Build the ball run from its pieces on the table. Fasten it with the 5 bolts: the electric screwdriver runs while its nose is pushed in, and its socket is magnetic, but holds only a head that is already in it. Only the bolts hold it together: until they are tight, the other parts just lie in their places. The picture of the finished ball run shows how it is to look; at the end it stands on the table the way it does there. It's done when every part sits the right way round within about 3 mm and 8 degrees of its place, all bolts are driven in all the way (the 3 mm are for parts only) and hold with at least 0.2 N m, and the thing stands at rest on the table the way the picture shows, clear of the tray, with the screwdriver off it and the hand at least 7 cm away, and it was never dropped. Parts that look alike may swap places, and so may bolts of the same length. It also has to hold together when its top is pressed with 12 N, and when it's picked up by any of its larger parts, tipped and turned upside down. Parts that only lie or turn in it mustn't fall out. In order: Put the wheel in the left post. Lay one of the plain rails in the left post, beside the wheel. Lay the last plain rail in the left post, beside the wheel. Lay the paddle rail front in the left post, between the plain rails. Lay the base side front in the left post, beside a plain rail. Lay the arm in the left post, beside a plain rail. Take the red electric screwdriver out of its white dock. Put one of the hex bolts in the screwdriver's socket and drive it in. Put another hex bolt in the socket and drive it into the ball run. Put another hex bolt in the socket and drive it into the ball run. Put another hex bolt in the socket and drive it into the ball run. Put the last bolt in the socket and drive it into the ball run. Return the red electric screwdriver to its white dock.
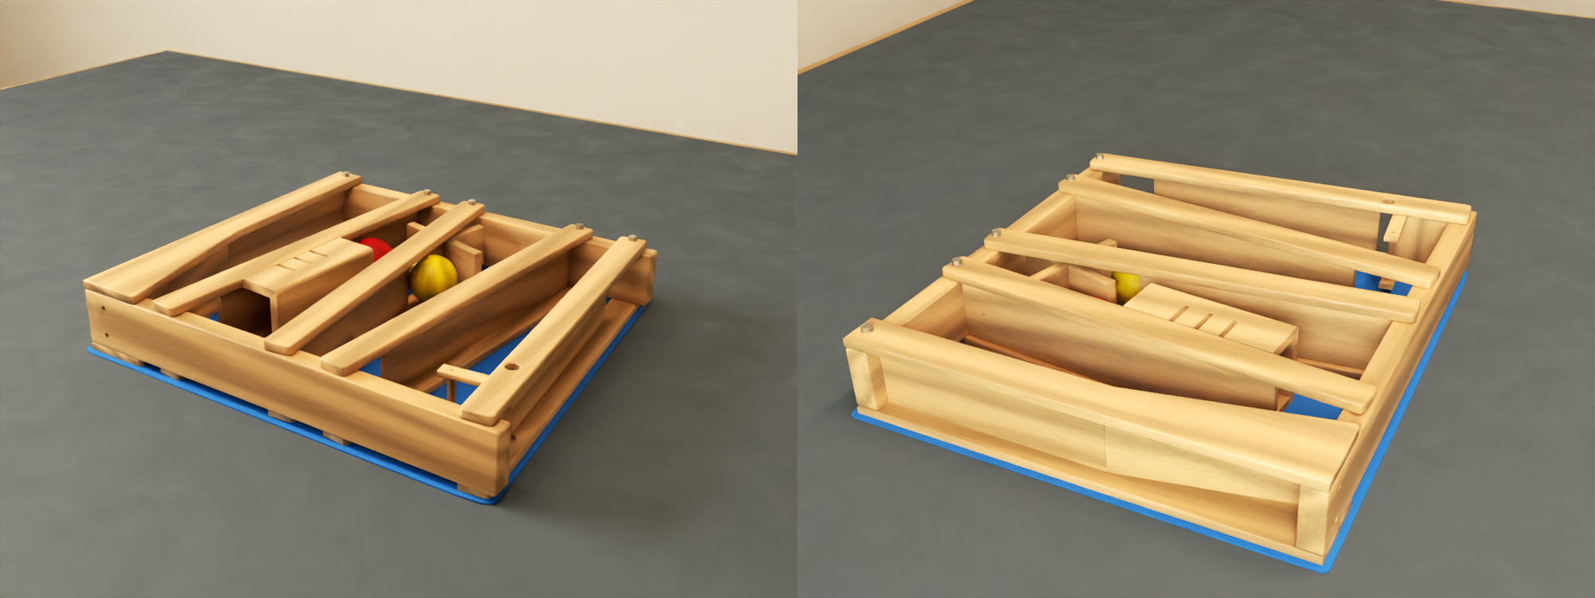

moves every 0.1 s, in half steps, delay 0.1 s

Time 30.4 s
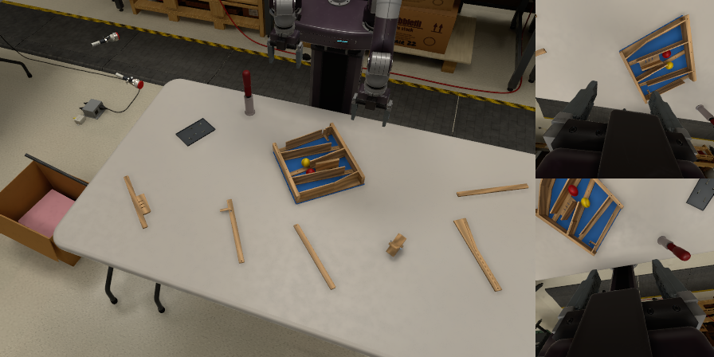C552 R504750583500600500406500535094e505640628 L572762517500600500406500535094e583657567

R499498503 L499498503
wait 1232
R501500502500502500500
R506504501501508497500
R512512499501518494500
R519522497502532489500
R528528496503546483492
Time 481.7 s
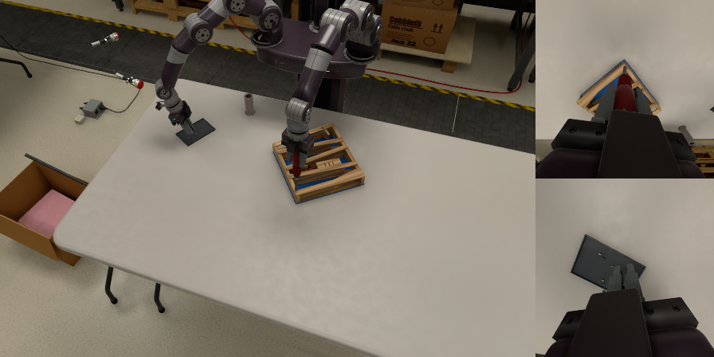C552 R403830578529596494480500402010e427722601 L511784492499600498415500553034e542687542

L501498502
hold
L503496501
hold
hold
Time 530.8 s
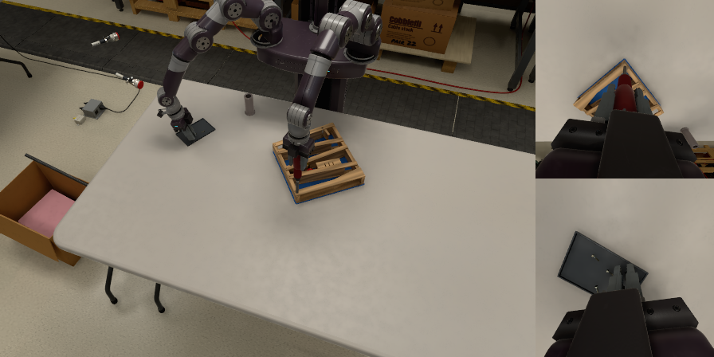C552 R403839577529596495483500401010e426730600 L512789493499600499415500553034e541689541

R502500503 L502464503
L503466505
R503500501 L501470502
R503500501 L503480501
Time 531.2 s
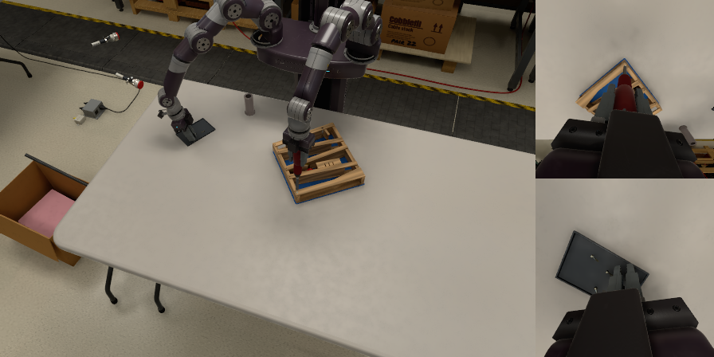C552 R403840577529596495483500401010e426731600 L512783493499600498415500553034e542685543

hold
hold
L502496503
hold
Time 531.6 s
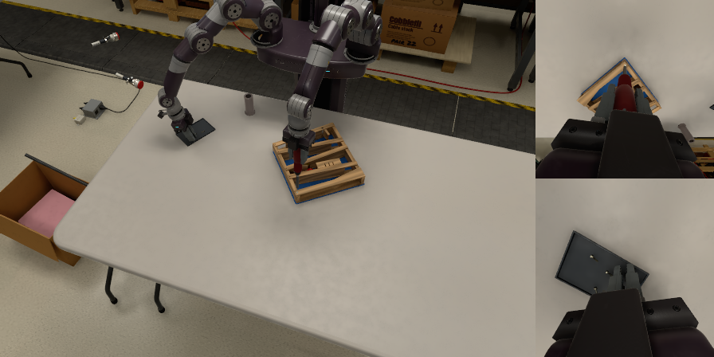C552 R403840577529596495483500401010e426731600 L512781493499600498415500553034e542684543

hold
hold
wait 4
R503498501500500500497
hold
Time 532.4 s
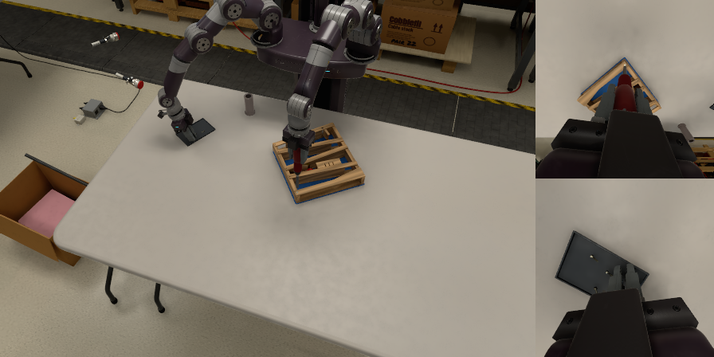C552 R403840577529596495483500401003e426731600 L512781493499600498415500553034e542684543

R503498501500500500497
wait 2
R501498502
hold
R501498502500500500508
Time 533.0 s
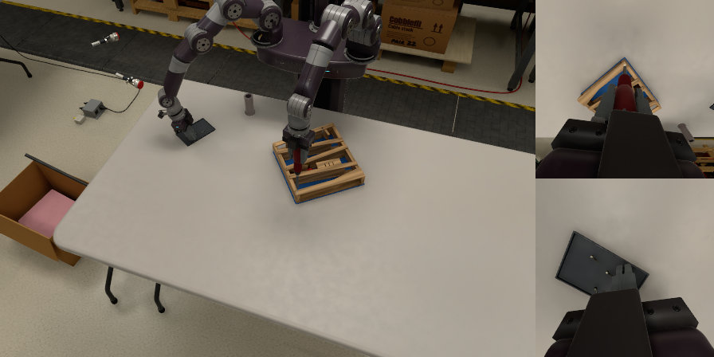C552 R403840577529596495483500401002e426731600 L512781493499600498415500553034e542684543

hold
hold
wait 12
R503498501500500500490 L501496502
R503494501 L494498509501500504500
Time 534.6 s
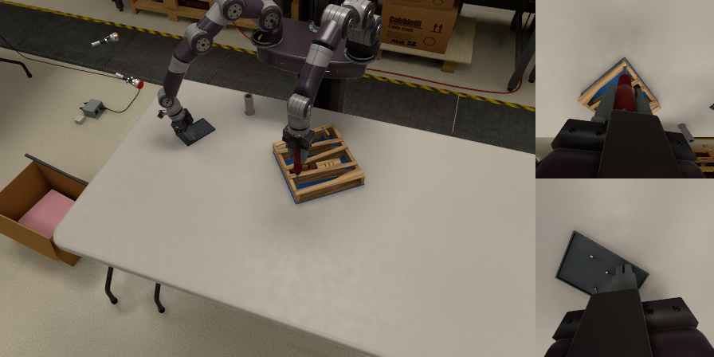C552 R403840577529596495483500401002e426731600 L512781493499600498415500553034e542684543

R503490501 L486500519504500509500
R504480499500502500500 L473502535507502517500
R508470497500506500500 L458504549509502525500
R514466486502520499500 L443506562510500537500
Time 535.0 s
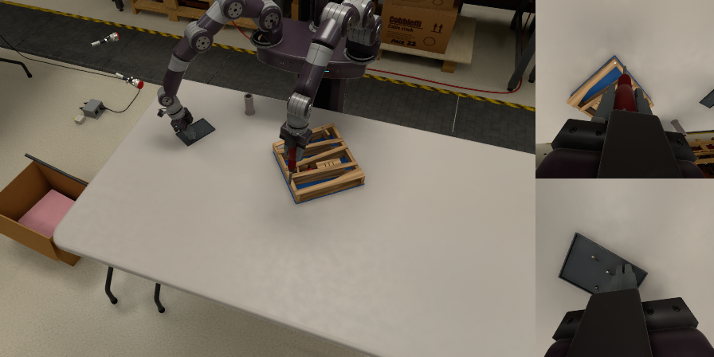C552 R404837577529596495482500402002e426729600 L506782498489599502416490553034e542683544

R521468474504534495500 L431504573510498544500
R531478460506550491500 L425498572506494549500e506498527
R536488450505564489500 L426494566503488551500
R543494445506572487500 L440498554496476548500
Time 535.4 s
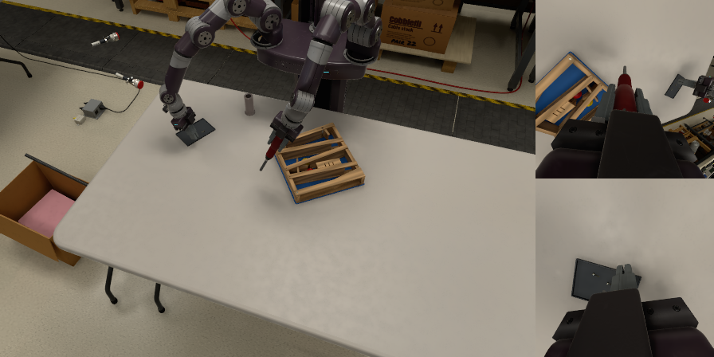C552 R409833570530595489453505412002e428723598 L491784513457590505422460549034e543681549

R543496442507574486500 L460504544492466542500e513522552
R543500442509574482500 L483518533490464528500
R545496441508576480500 L502522525489464519500
R544492440509574477500 L510516515492472510500
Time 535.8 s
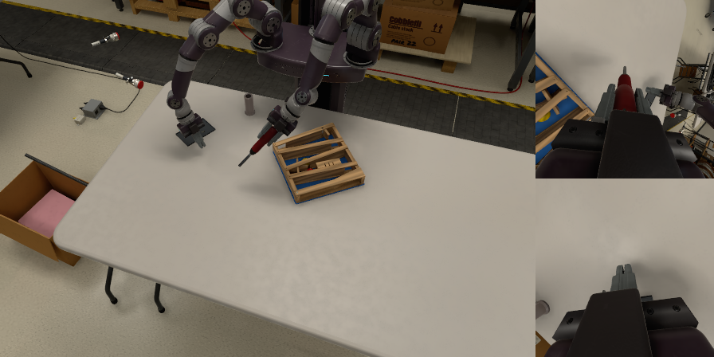C552 R418832557532592478415518451002e432723594 L482786521436575486425443534033e545686560

R543494442509574474500 L515514512497482502500
R542494443509574474500 L511508505498490501500
R542496443510572472500
R544494444511572469500 L504498502
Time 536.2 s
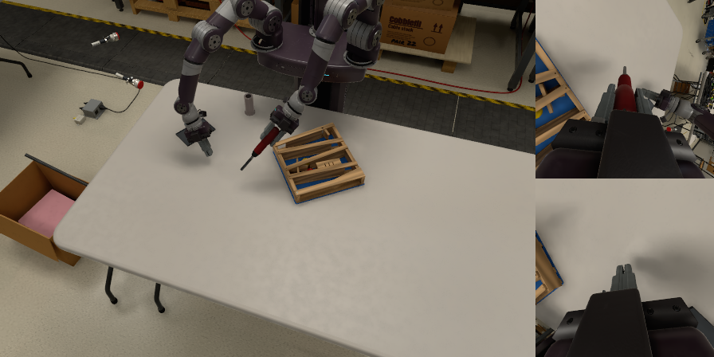C552 R428831543533588466409539511002e437722587 L484790523437573476423442526034e548690567

R544492447511570469500
R544490447511568466500
R544490447512568463500
R544492447512568461500
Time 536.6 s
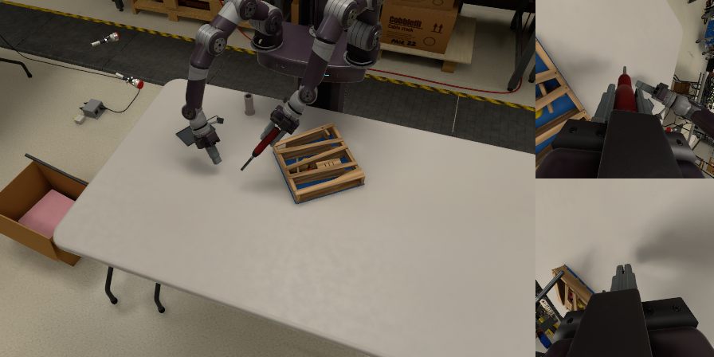C552 R437830531534583457439555557002e441722582 L485790523437573476423442526034e548690567

R543492450512566461500
R542490451514564460500
R542490451513562458500
R538490456512556461500
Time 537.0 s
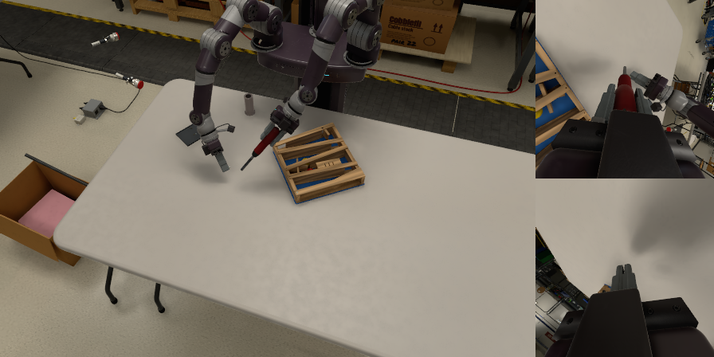C552 R446829519536578449492557581002e445723576 L485790523437573476423442526034e548690567

R532488462510548464500
R524492474507536474500
R513496487505522482500
R508496494502510492500
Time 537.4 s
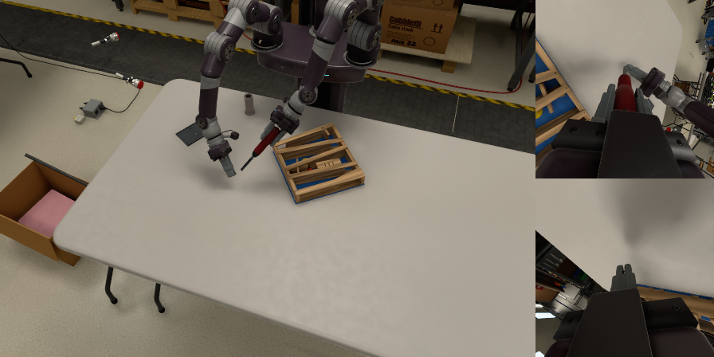C552 R451827513536574444524551583002e448723574 L485790523437573476423442526034e548690567

hold
R503498501
R503498501500500500500
R503498501
hold
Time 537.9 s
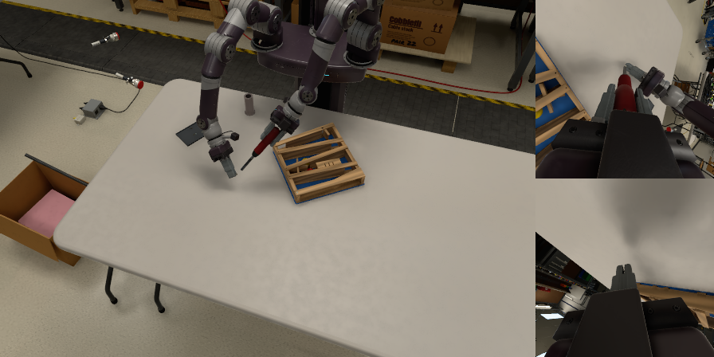C552 R451827513537574443528550582002e448723573 L485790523437573476423442526034e548690567

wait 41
R504496502
R514486503
R526474502
R524476501
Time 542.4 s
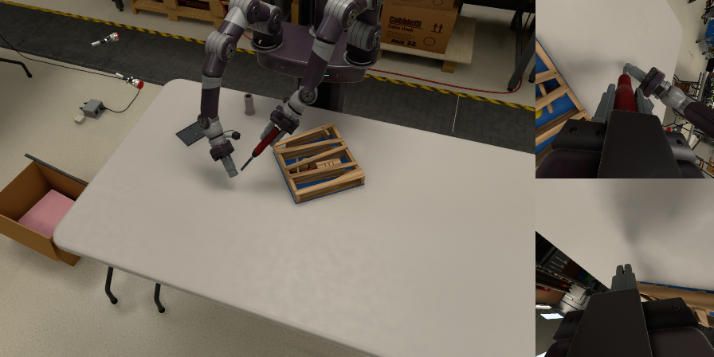C552 R454824513536574443528550582002e450720573 L484790523437573476423442526034e548690567

R517486503
R507490503
hold
R501496502
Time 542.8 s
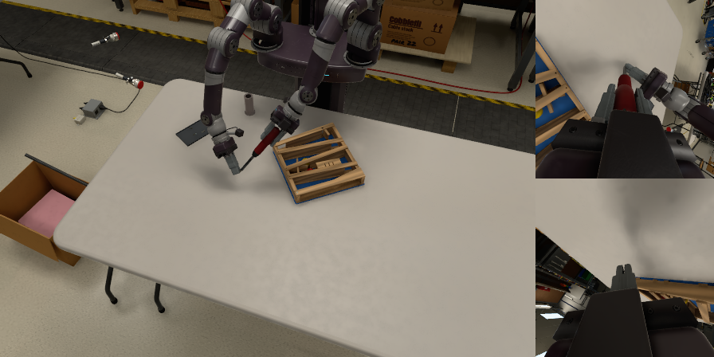C552 R456822513537574443528550582002e451718573 L485790523437573476423442526034e548690567

hold
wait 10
R504496502
R507494503
R508494504
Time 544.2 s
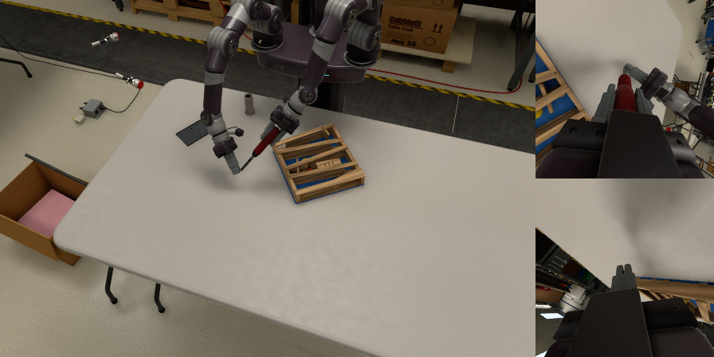C552 R456822513537574443528550582002e451718573 L485790523437573476423442526034e548690567

R508492504 L504496502501498502500
L501498502521474510500
L500500500545444518500
L500500500560428522500
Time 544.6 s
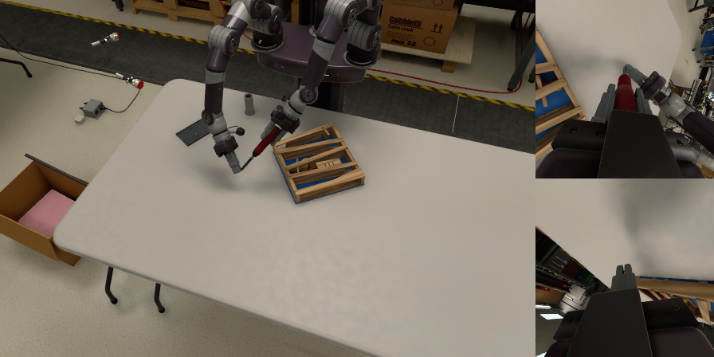C552 R456821513536574443528550582002e452717574 L485789523437574475423437508034e548690567

L500500500564426524500
R504496502 L503498501563424523500
L503498501560428522500
L501498502536456514500
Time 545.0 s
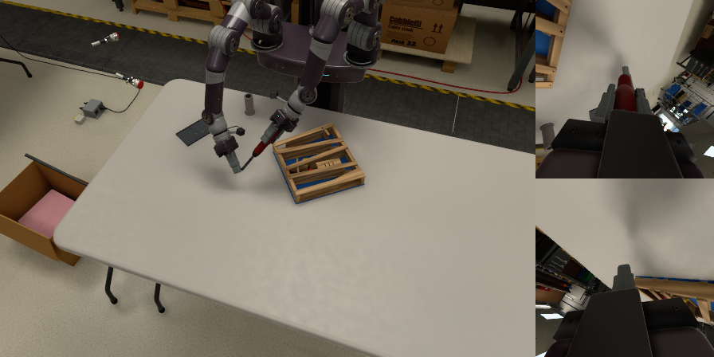C552 R457821513536574443528550582000e452717574 L485789523438575476455442432034e544686563

L501498502505492504500
L501498502494506499500
hold
hold
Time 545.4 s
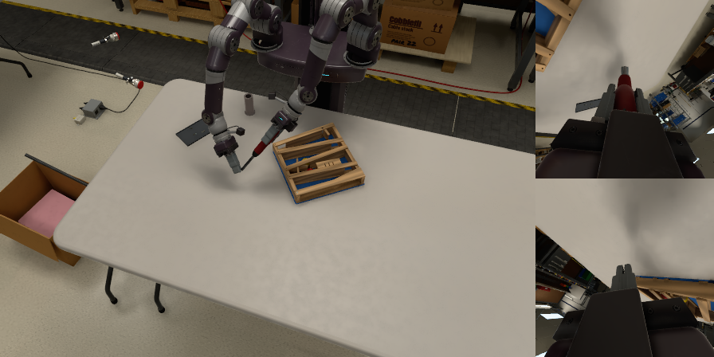C552 R457821513536574443528550582002e452717574 L485789523438575476458443430034e544686563

hold
hold
hold
hold
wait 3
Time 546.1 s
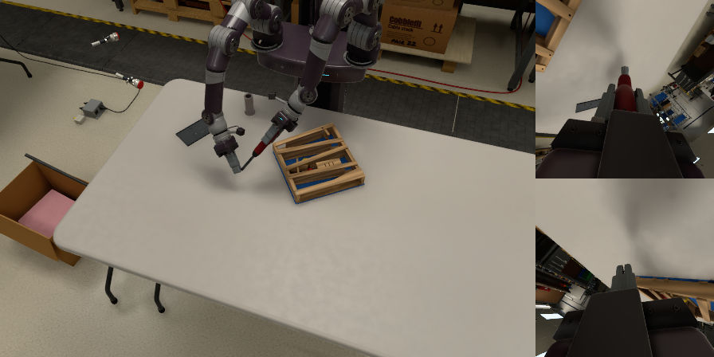C552 R457821513536574443528550582002e452717574 L485789523438575476458443430034e544686563

L501498502491510497500
L501498502466538489500
R505496504 L501498502445564482500
L501498502438574479500
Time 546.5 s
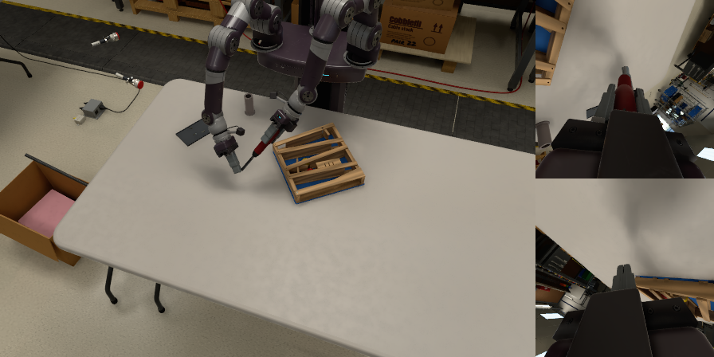C552 R457821513537574443528550582000e452717574 L485789523438575476437434458034e546688565

L501498502435574478500
L498498501435574478500e509516511
L498496501446562483500
L498498501476530492500
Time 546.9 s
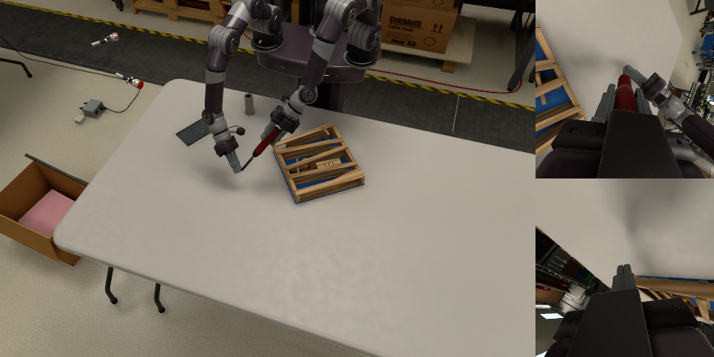C552 R457821514536574443528550582000e452717574 L485790523437574475423442526034e548690567

L501496502499500503500
L501498502
hold
L498496501501500502500
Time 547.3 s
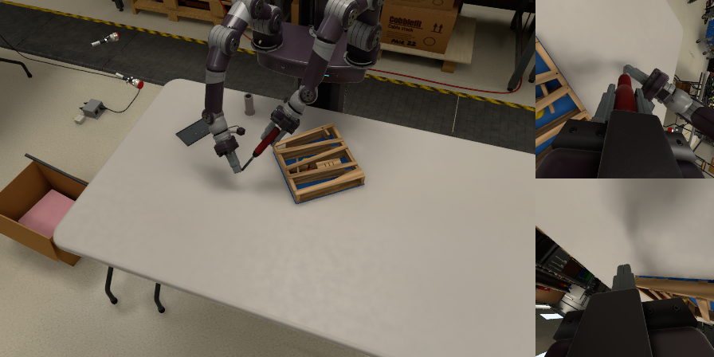C552 R457821514536574443528550582000e452717574 L485790523437573475423442526033e548691567

hold
hold
hold
L501498502
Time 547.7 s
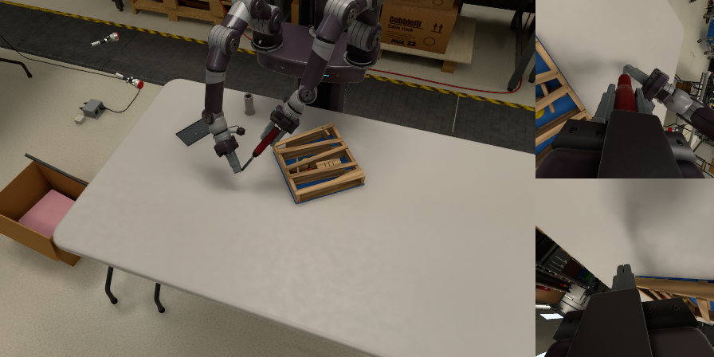C552 R457821514536574443528550582000e452717574 L485790523437574475422443526034e548690567

hold
hold
hold
hold
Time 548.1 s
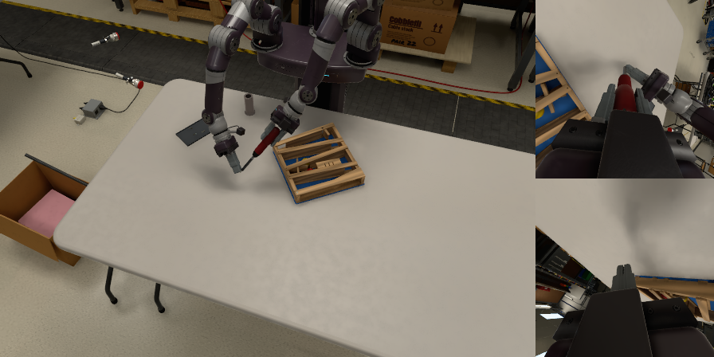C552 R457821514536574443528550582001e452717574 L485790523437574475422443526034e548690567

R503498501500500500515
R503498501500500500511
hold
hold
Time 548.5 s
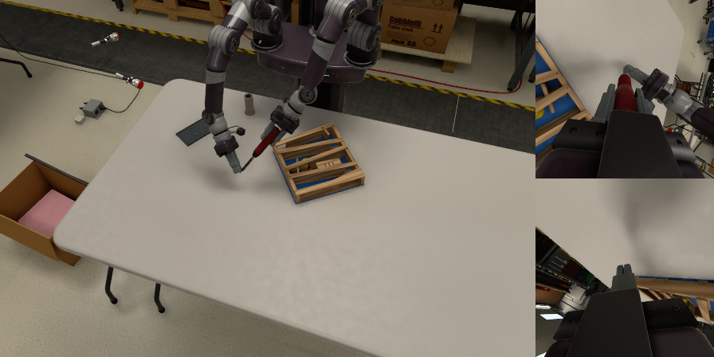C552 R457821513536574443528550582001e452717574 L485790523437574475422443526034e548690567

hold
hold
hold
hold
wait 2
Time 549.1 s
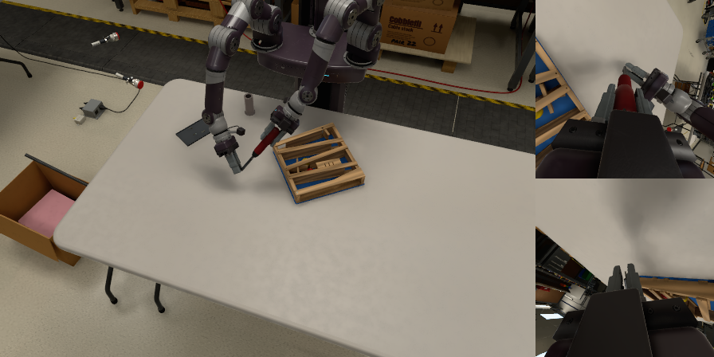C552 R457821513536574443528550582012e452717574 L485790523437573476423442526034e548691567

hold
hold
hold
hold
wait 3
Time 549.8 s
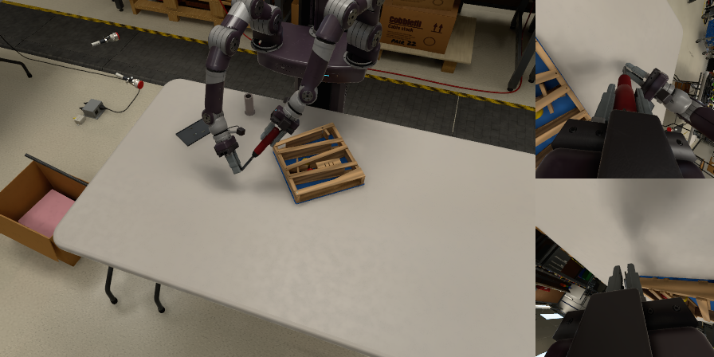C552 R457821513536574443528550582012e452717574 L485790523437573476423442526034e548691567

hold
hold
hold
hold
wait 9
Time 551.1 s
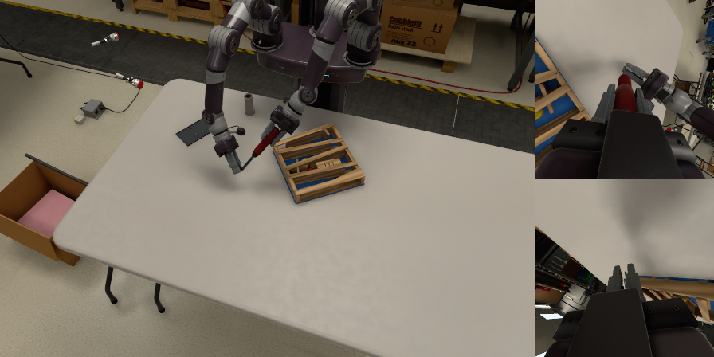C552 R457821513536574443528550582012e452717574 L485790523437573476423442526034e548691567

hold
hold
hold
hold
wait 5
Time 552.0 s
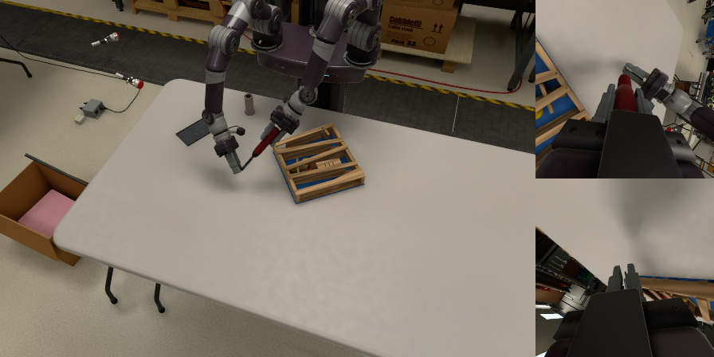C552 R457821513536574443528550582012e452717574 L485790523437573476423442526034e548691567

hold
hold
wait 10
R502496503
R500492507 L505492504
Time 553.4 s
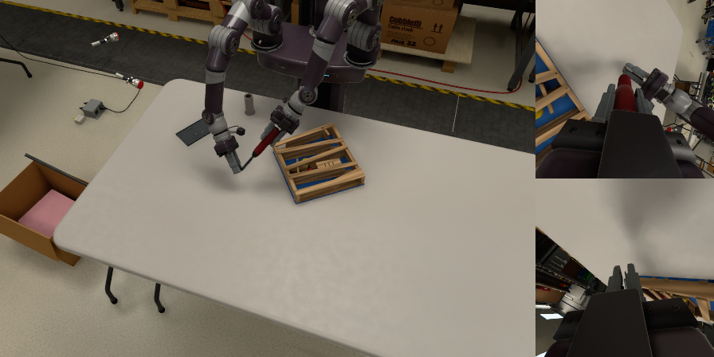C552 R457821513536574443528550582012e452717574 L485790523437573476423442526034e548691567

R494490513 L507486507501502502500
R486488526502494503500 L503480512503510501500
R478492543506490508500 L499478517504520495500
R466502561508484512500 L497478521508532487500
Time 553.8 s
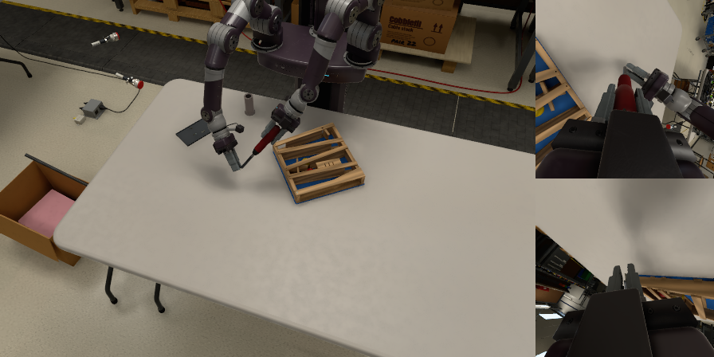C552 R455820518537575445525549584012e450713576 L485787524436574480424442529034e548686566

R456510575510478515500 L502480521512540478500
R451518581513476520500 L517490508511542466500
R447522586516474523503 L534496494507540457500
R442522589516474523500 L555500471497532449500
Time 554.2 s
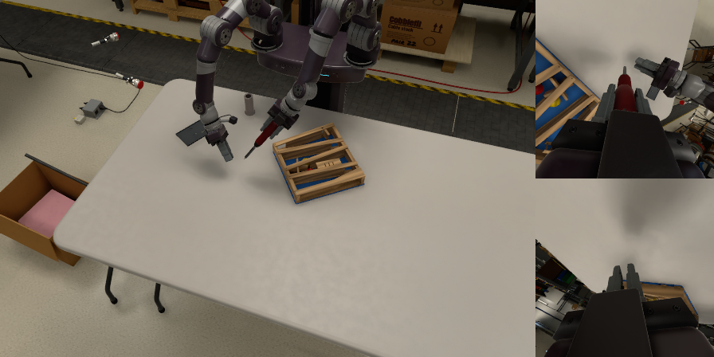C552 R446822532535582455508545589012e445712581 L486784528447585502425452545034e544680559

R437522590518474524497 L566498451491524446500
R435522589518476524500 L565496442487514451500
R431520587518478524500 L557494441483508461500
R428516587519478526500 L539494455485504474500
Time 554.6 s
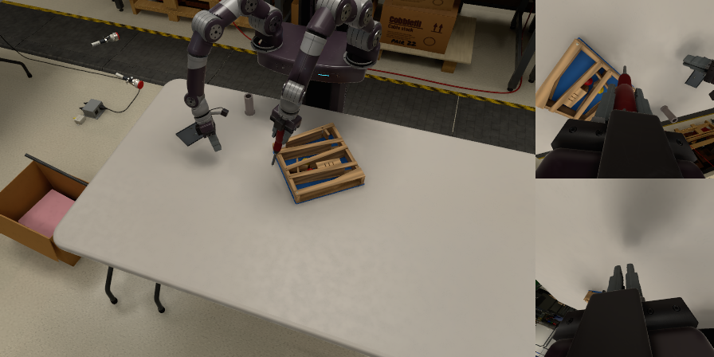C552 R433827550528592471484534593010e437710586 L499784519484599506422484561034e540679554

R427510585519478526500 L524492472489502483500
R426508583519480526500 L514492488
R426508583521480524500 L507494496
R431504573520482523500
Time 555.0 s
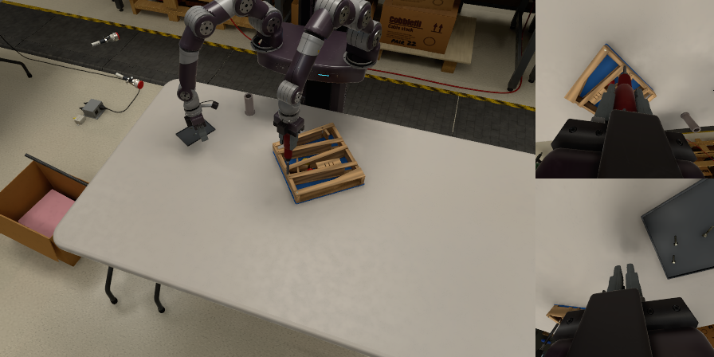C552 R416830569514598486465518592010e431709592 L504783512498600498422499563034e539680554

R442502560516486521500
R458500542512490514500
R475498524508492509500
R487498513504496507500
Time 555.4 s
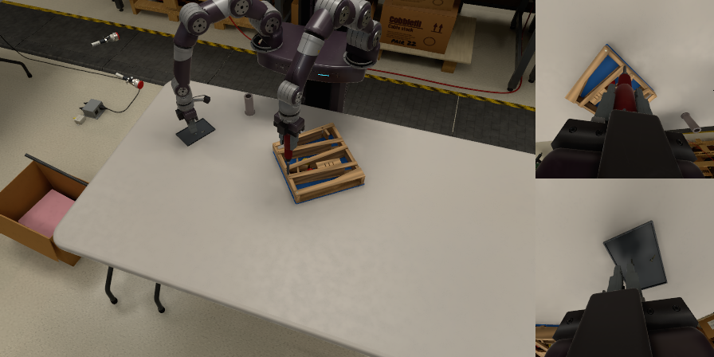C552 R403831582502600499453502588010e426709596 L504783511498600498422499563034e539680553

R497498507
L503496501
R501496502
hold
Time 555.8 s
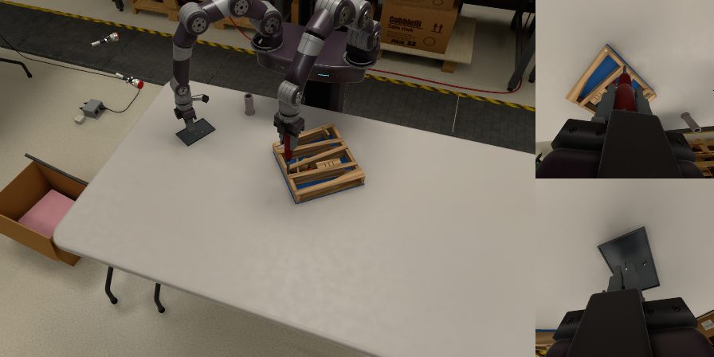C552 R402831583500600500452500588010e426709596 L504783511498600498422499563034e539680553

R501498502
hold
hold
hold
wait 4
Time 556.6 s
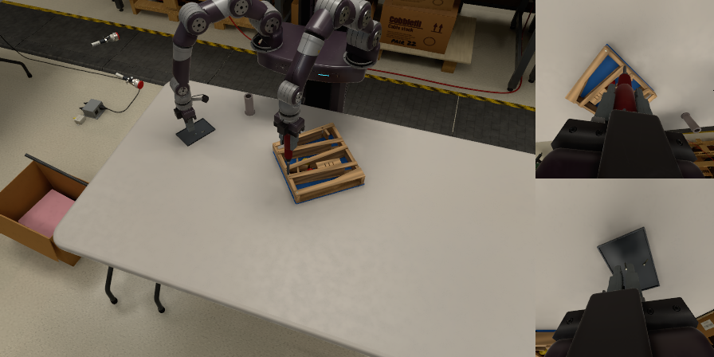C552 R402831583500600500452500588010e426709596 L504783511498600498422499563034e539680553

hold
hold
hold
hold
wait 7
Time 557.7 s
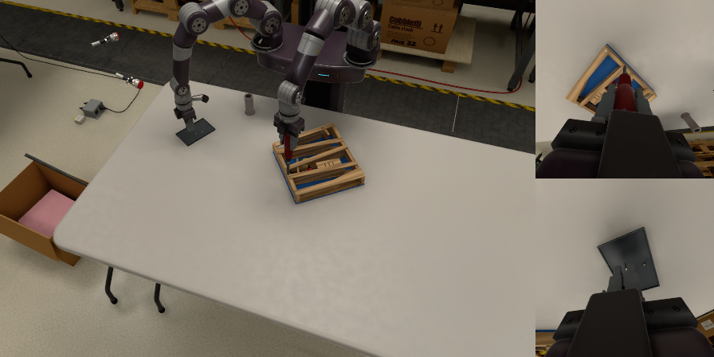C552 R402831583500600500452500588010e426709596 L504783511498600498422499563034e539680553

hold
hold
hold
hold
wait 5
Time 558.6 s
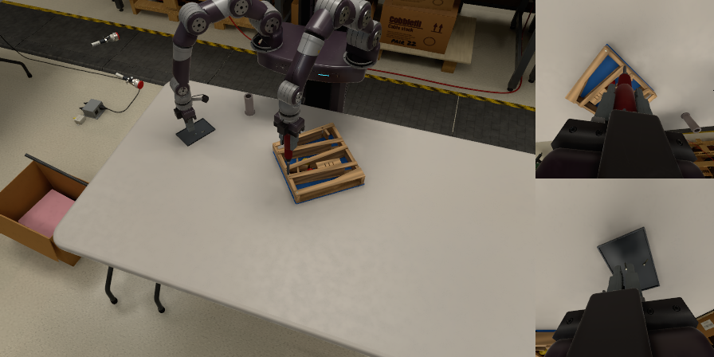C552 R402831583500600500452500588010e426709596 L504783511498600498422499563034e539680553

hold
hold
hold
hold
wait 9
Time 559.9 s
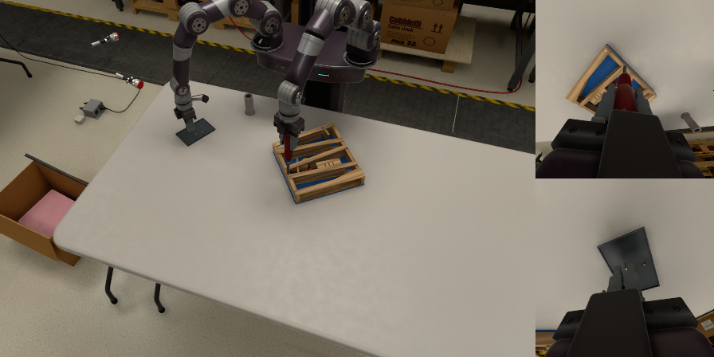C552 R402831583500600500452500588010e426709596 L504783511498600498422499563034e539680553

hold
hold
hold
hold
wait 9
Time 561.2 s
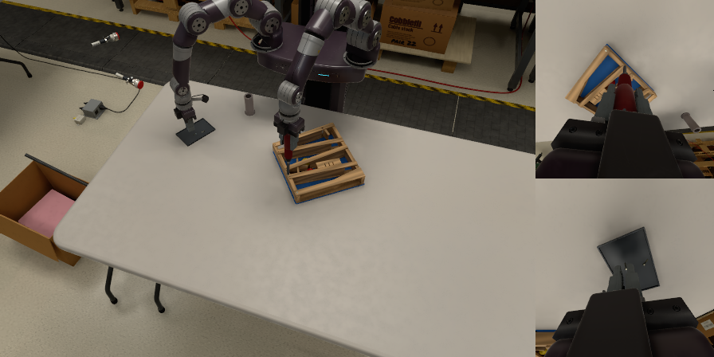C552 R402831583500600500452500588010e426709596 L504783511498600498422499563034e539680553

hold
hold
hold
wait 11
L506500506
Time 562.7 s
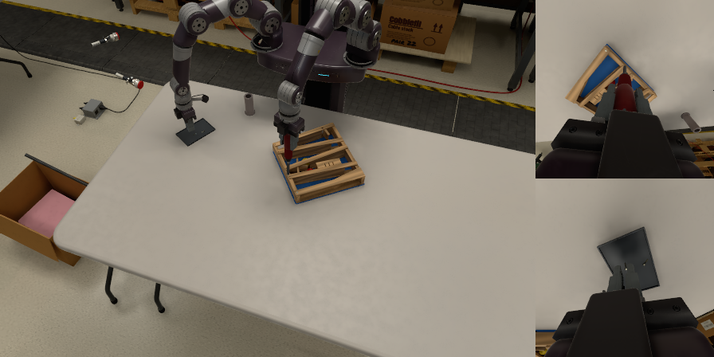C552 R402831583500600500452500588010e426709596 L504783511498600498422499563034e539680553

L512504511
L512506511
L510504508
L506500506
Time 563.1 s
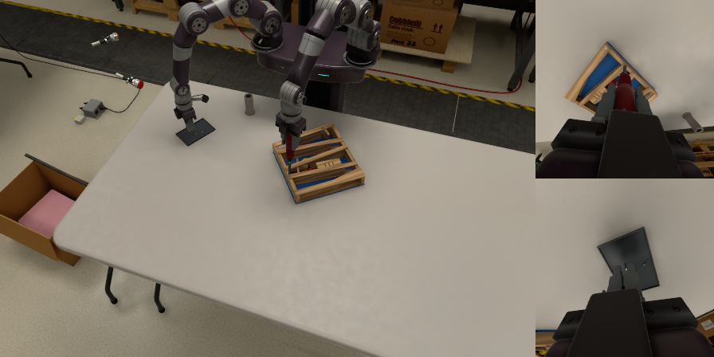C552 R402831583500600500452500588010e426709596 L506785513498600498422499563034e540680554

L504498502
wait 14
L501498502
L501502502
L503504501
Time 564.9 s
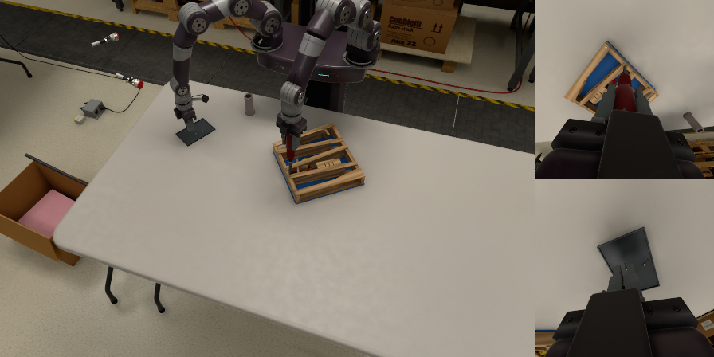C552 R402831583500600500452500588010e426709596 L506786513498600498422499563034e539680553

L504504502
hold
hold
hold
